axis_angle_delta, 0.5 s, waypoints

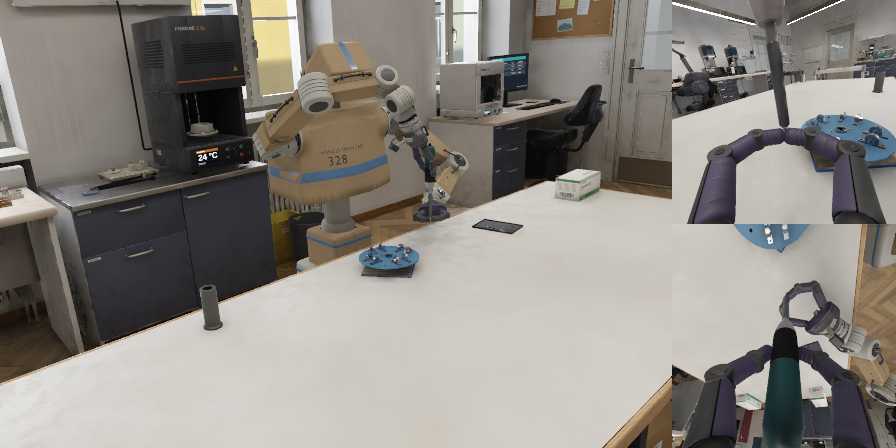R 451 11 269, 13 36 -92, -94 35 0, 24, tips 0 -19 145, 0 21 145. L 453 10 113, 62 -79 1, -78 -62 -8, 0, tips 0 7 129, 0 -6 130. Base. Camera 1536 -1216 643, -75 59 -31, 63 77 -7

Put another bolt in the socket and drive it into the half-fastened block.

right position: 0.0 0.0 0.0; rotation: -0.09 0.28 0.96 0.3; gripper: 0.9; thumb: 0.0 2.7 -1.3; index: 0.0 -4.0 -2.2
left position: -0.2 -0.2 0.1; rotation: -0.62 0.78 -0.01 7.5; thumb: 0.0 -0.1 0.0; index: 0.0 0.3 -0.3
base: 0.0 0.0 0.0
